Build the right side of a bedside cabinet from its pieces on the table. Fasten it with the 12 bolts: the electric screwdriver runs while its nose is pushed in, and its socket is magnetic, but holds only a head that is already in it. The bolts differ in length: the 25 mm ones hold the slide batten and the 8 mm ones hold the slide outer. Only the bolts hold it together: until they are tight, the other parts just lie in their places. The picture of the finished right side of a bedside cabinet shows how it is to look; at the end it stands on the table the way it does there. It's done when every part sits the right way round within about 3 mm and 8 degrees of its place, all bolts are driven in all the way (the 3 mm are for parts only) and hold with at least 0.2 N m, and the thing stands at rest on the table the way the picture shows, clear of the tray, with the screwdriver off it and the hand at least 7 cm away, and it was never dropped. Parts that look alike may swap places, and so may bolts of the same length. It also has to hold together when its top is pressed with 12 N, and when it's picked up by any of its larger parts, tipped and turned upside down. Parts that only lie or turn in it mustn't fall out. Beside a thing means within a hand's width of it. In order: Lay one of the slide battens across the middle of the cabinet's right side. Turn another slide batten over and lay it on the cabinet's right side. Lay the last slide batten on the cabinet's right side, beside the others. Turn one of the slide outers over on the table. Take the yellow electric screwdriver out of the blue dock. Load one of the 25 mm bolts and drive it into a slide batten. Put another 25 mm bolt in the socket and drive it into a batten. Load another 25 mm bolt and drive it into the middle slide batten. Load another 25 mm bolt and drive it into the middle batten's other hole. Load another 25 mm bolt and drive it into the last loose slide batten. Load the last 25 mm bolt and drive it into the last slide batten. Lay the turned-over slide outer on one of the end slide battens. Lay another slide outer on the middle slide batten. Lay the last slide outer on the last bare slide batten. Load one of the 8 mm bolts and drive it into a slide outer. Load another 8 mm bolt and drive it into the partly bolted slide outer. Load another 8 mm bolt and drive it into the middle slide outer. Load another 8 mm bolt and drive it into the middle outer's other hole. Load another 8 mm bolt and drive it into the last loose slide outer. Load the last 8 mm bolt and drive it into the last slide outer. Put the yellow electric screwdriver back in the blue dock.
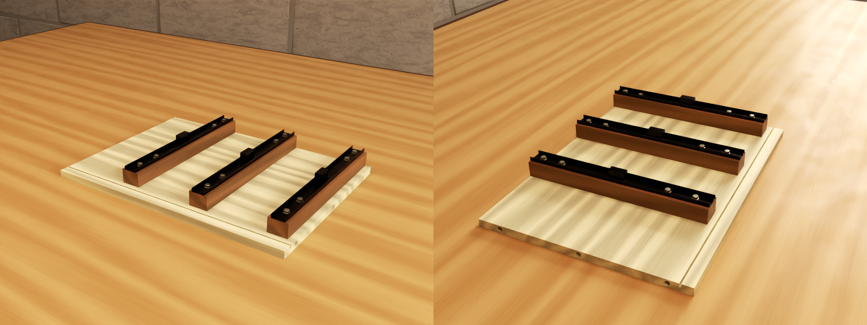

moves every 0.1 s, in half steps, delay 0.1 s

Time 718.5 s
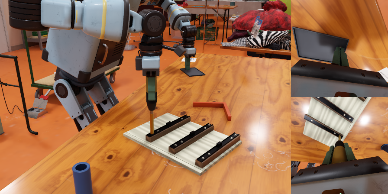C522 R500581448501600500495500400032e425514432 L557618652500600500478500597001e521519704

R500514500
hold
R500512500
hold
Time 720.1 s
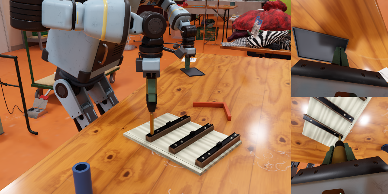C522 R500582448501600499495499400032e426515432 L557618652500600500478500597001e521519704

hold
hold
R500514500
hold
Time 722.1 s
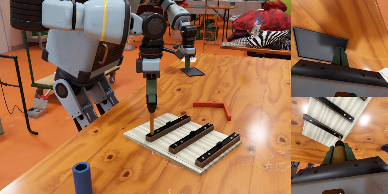C522 R500582448501600500495500400032e426515432 L557618652500600500478500597001e521519704

hold
hold
hold
hold
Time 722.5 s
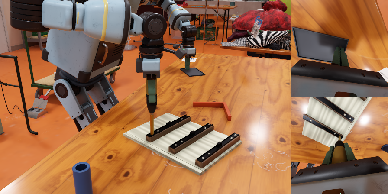C522 R500582448501600500495500400032e426515432 L557618652500600500478500597001e521519704

hold
hold
hold
hold
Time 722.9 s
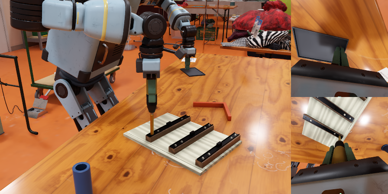C522 R500582448501600500495500400032e426515432 L557618652500600500478500597001e521519704

hold
hold
hold
hold
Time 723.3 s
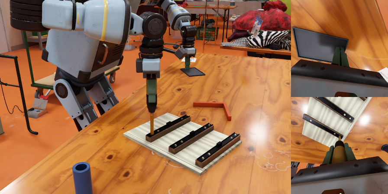C522 R500582448501600500495500400032e426515432 L557618652500600500478500597001e521519704

hold
hold
hold
hold
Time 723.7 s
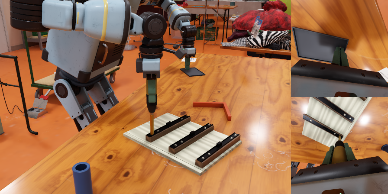C522 R500582448501600500495500400032e426515432 L557618652500600500478500597001e521519704

hold
hold
hold
hold
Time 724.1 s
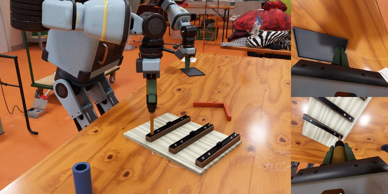C522 R500582448501600500495500400032e426515432 L557618652500600500478500597001e521519704

hold
hold
hold
hold
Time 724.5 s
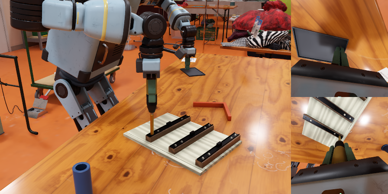C522 R500582448501600500495500400032e426515432 L557618652500600500478500597001e521519704

hold
hold
hold
hold
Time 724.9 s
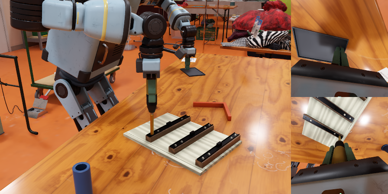C522 R500582448501600500495500400032e426515432 L557618652500600500478500597001e521519704

hold
hold
hold
hold
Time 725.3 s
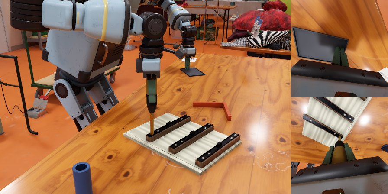C522 R500582448501600500495500400032e426515432 L557618652500600500478500597001e521519704

hold
hold
hold
hold
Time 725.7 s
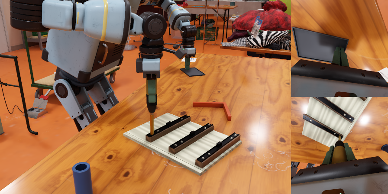C522 R500582448501600500495500400032e426515432 L557618652500600500478500597001e521519704

hold
hold
hold
hold
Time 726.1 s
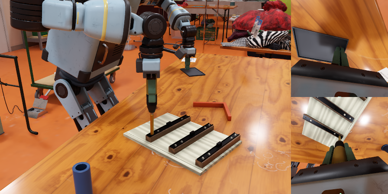C522 R500582448501600500495500400032e426515432 L557618652500600500478500597001e521519704

hold
hold
hold
hold
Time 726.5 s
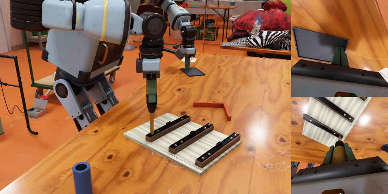C522 R500582448501600500495500400032e426515432 L557618652500600500478500597001e521519704

hold
hold
hold
hold
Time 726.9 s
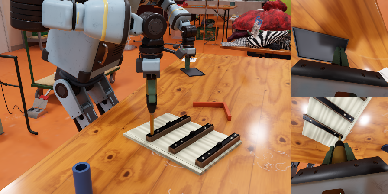C522 R500582448501600500495500400032e426515432 L557618652500600500478500597001e521519704

hold
hold
hold
hold
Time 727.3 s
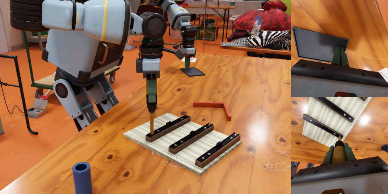C522 R500582448501600500495500400032e426515432 L557618652500600500478500597001e521519704

hold
hold
hold
hold
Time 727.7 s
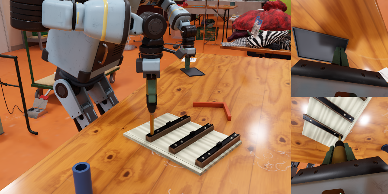C522 R500582448501600500495500400032e426515432 L557618652500600500478500597001e521519704

hold
hold
hold
hold
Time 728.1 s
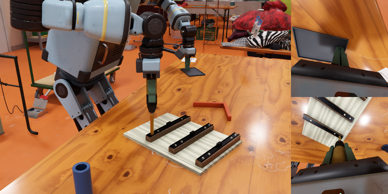C522 R500582448501600500495500400032e426515432 L557618652500600500478500597001e521519704

hold
hold
hold
hold
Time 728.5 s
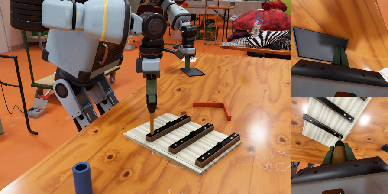C522 R500582448501600500495500400032e426515432 L557618652500600500478500597001e521519704

hold
R498514499 L501494498
R498506499 L501480498
R500500500 L503466490499498502500
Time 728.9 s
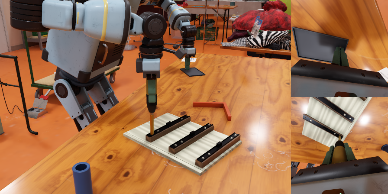C522 R500582448501600500495500400032e426515432 L557618652500600500478500597001e521519704

R500496500 L506460475496492502500
R502496504496500502500 L511466451493482503500
R508500510490500508500 L515478425491472504500
R516500517485500517500 L519488406487466506500
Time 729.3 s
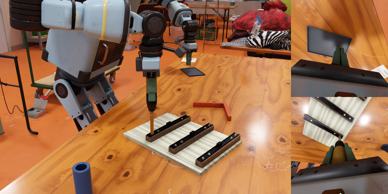C522 R501581449500600498495498400032e428515432 L559609644499600496468503595001e523521703

R522502525479500523500e586488505 L522490399487464506500
R525504529476500525500 L525488393485462505500
R526508530475500527500 L524490395485462505500
R522504525478500524500 L523492397484464507500
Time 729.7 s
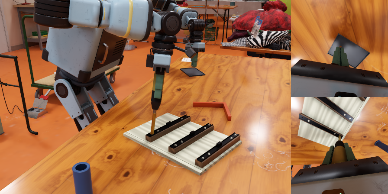C522 R505582453485598484496483402032e443513433 L563607624497599487446510584001e529532697

R516494517485500517500 L526486394486464508500
R508478510492500509500 L525484393486464508500
R504458505 L525488396486464508500
R515448514504496500500 L525490396487464511500
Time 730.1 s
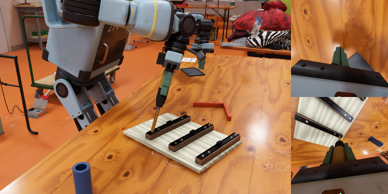C522 R509580457473592472500471404032e457511437 L570604598496596474423514562001e539549680

R545460537521490496500e523480509 L525490396486464512500
R570478554535484493500 L524490395486464512500
R583488567541482490500 L524490391487464513500
R587494573544480489500 L523486392487464513500
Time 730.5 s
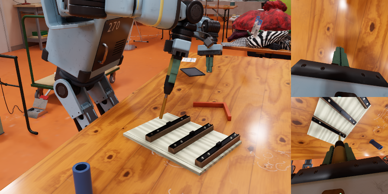C522 R517573464477596484506485401032e462509439 L574602578495593464409511540001e543557667

R588492574545480487500 L523486400486466512500
R589488573543480486500 L522486413486470512500
R591484574544480485500 L517490429489476510500
R593484575544480482500 L510496448493482508500
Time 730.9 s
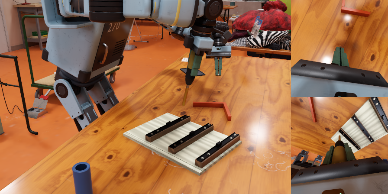C522 R536571479485598513521516403032e473513444 L579599556496589454401504515001e548562650

R594486576543480479500e553524539 L505498468495488504500
R593486575542482476500 L504500486497494501500e505500491
R591484574542482474500
R589482573540482473500
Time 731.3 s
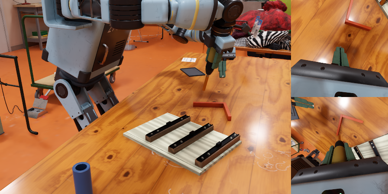C522 R557568496494590542538541417032e485518453 L581598548497587451400500506001e549563644

R586484571539484474500
R575490569534488479500
R554506561524490484500
R531518549515494490500
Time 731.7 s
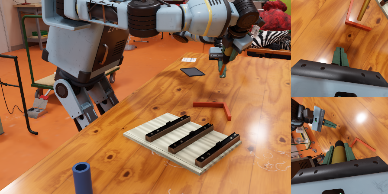C522 R575564511503575566556554437032e496525467 L581598548498587451400500506001e549563644

R514520532508498495500
R504514516
R502506508
hold
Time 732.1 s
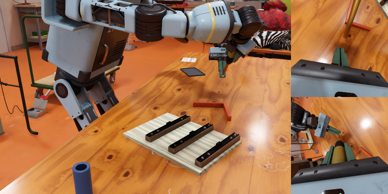C522 R579568519504570571560555442032e500528473 L581598548498587451400500506001e549563644

L500500500
hold
R499498497
hold
hold
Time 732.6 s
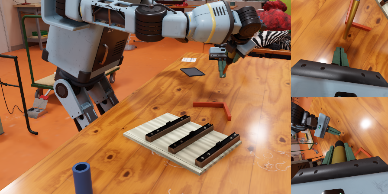C522 R579568519504570571560555442032e500529473 L581598548497587451400500506001e549563644

hold
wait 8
R501504505
R503510514
R503516518
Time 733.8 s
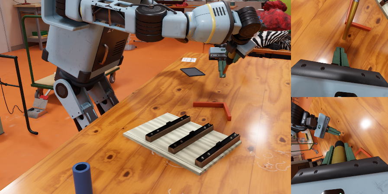C522 R579569520504570571560555442032e500529473 L581598548498587451400500506001e549563644

R503518518
R502516515
R503510511
R502506508 L500498500
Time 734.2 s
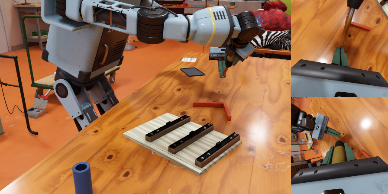C522 R580573523504570571560555442032e501531476 L581598548497587451400500506001e549563644

R501504505
R500502504
R500498504 L498498499499498502500
R501498503
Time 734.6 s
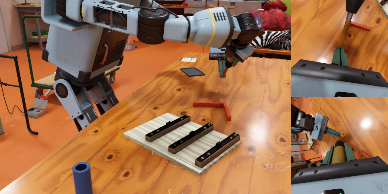C522 R580574524504570571560555442032e502531477 L581598548497587451400500505001e549563644

R504500500
R503502499
R501504498
R498504499
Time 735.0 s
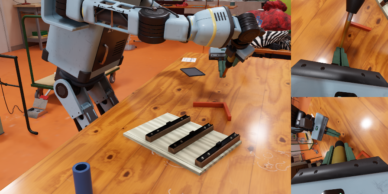C522 R580574524503570571560556443032e502531477 L581598548497587451400500505001e549563644

R496502500
R496500502
R496500502
R500498504
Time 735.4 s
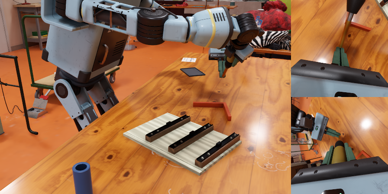C522 R580574524504570571560555442032e501531476 L581598548497587451400500505001e549563644

R501498505
R502500504500508507500
R501504503501518517500
R501504503502526527500
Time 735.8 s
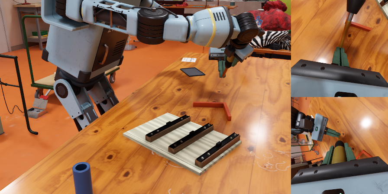C522 R580574524504571571555557440032e501531476 L581598548497587451400500505002e549563644

R501502503501532533500
R501502503500536535500
R501502503502536536500
R501502503502536536500
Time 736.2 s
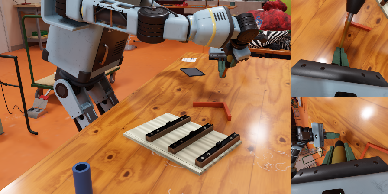C522 R580574524504571571524568431032e502531476 L581598548497587451400500505002e549563644

R500500504502536536500
R500500504502538536500
R500500504502536536500
R501500503502536536500
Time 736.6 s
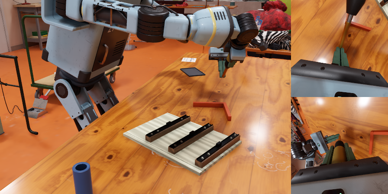C522 R580574525504571570486570430032e502530476 L581598548497587451400499505001e549563644

R501500503502536536500
R500500504502536536500
R500500504502536536500
R500502504501530529500
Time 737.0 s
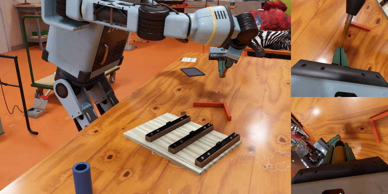C522 R580574525504572570446560441032e502528476 L581598548497587451400499505001e549563644

R501502503501522522500
R501500503502514513500
hold
hold
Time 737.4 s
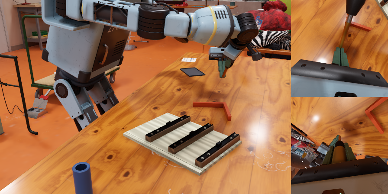C522 R580574524504572570434554448032e502528476 L581598548497587451400500505001e549563644

R500500504500500500500
hold
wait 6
L499500497500500500514
L499500497500500500513
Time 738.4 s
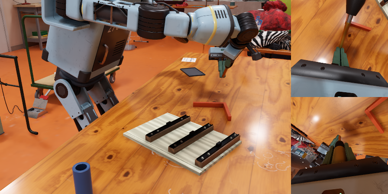C522 R580574525504572570434554448032e502528476 L581598548497587451400500505001e549563644

hold
hold
hold
hold
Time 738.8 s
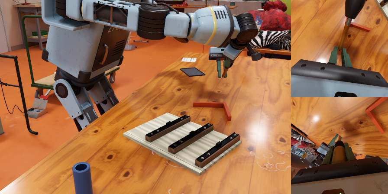C522 R580575525504572570434554448032e502528476 L581598548497587451400500505014e549563643

hold
hold
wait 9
L500498500
R499492490 L501492510498502499500
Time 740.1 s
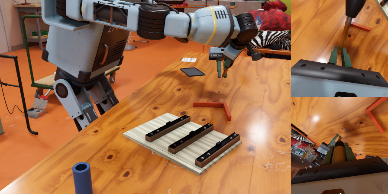C522 R580574525504572570434554448032e502528476 L581598548497587451400500505014e549563644

R497482482 L501482522
R489478472497496498500 L498476538504502498500
R481482465491492495500 L494474552510500499500
R463488457482488491500e473470451 L487476572516500500500
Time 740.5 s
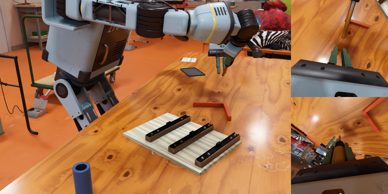C522 R579571521503573568436554445032e501527474 L581594554498588452400501506014e549561648

R444492450474482489500 L479480588522500499500
R430490441471478487500 L473482598526500499500
R424490436466474487500 L471484602528500500500
R423490435463472487500 L473482603528500500500
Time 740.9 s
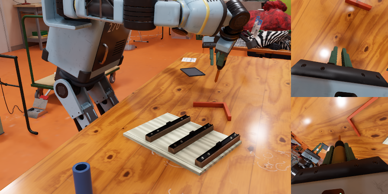C522 R566570509502585552449546427032e493520461 L576590574499594467400500506014e548555660

R420492435465470488500 L474482606528500500500
R421494434466470491500 L475482604526500499500
R422492432465470493500 L475482599526500499500
R423490430464470494500 L477484584523502500500
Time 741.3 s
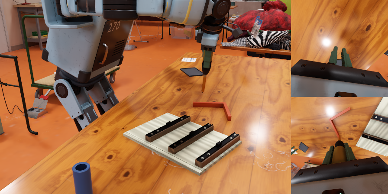C522 R547568493501597524474524406032e477510447 L570585599500599489400500505014e544546676

R423492430465470495500e441468467 L482486569519502500500
R435500442472474497500 L488490547513500501500
R450510456478480498500 L492496528509500501500
R469518474486488501500 L496500514504500500500
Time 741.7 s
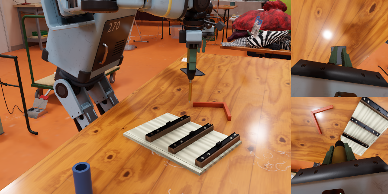C522 R534568481502600505491505400032e467506442 L567583609500600498400500506014e542541681

R487522490493494500500 L499500506
R498516499
hold
hold
